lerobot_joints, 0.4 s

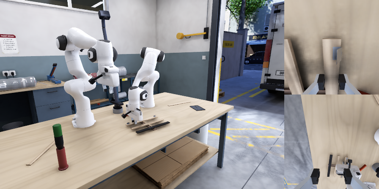R joints 10 -20 -10 135 -4 64 93, 501 -361 1117, 0 0 -100, -100 0 0, 46. L joints 23 34 28 129 -37 24 -16, 363 -73 792, 0 -3 -100, -99 12 0, 26. Camera 1359 -818 1316, -74 63 -23, 65 76 -3
{"right_j1.pos": 10.3, "right_j2.pos": -19.7, "right_j3.pos": -9.6, "right_j4.pos": 135.5, "right_j5.pos": -3.6, "right_j6.pos": 64.0, "right_j7.pos": 93.0, "right_grip.pos": 57, "left_j1.pos": 22.5, "left_j2.pos": 34.0, "left_j3.pos": 27.9, "left_j4.pos": 128.6, "left_j5.pos": -36.9, "left_j6.pos": 23.6, "left_j7.pos": -16.2, "left_grip.pos": 32}

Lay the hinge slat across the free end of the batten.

{"right_j1.pos": 10.3, "right_j2.pos": -19.7, "right_j3.pos": -9.6, "right_j4.pos": 135.5, "right_j5.pos": -3.6, "right_j6.pos": 64.0, "right_j7.pos": 93.0, "right_grip.pos": 57, "left_j1.pos": 22.3, "left_j2.pos": 34.1, "left_j3.pos": 28.0, "left_j4.pos": 128.5, "left_j5.pos": -36.8, "left_j6.pos": 23.5, "left_j7.pos": -16.5, "left_grip.pos": 0}
